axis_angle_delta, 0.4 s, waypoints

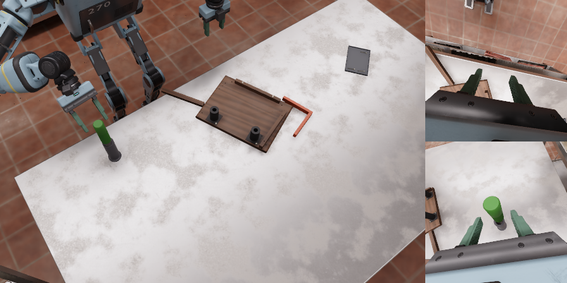R 551 -297 975, 70 7 -71, 10 -100 0, 62. L 398 284 931, 0 0 -100, 0 100 0, 60. Base. Camera 1263 -353 1961, -39 29 -88, 58 81 1

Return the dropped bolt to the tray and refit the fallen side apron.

right position: -4.6 1.8 3.1; rotation: 0.35 0.92 0.18 0.1
left position: 0.0 0.0 0.0
base: 0.0 0.0 0.0
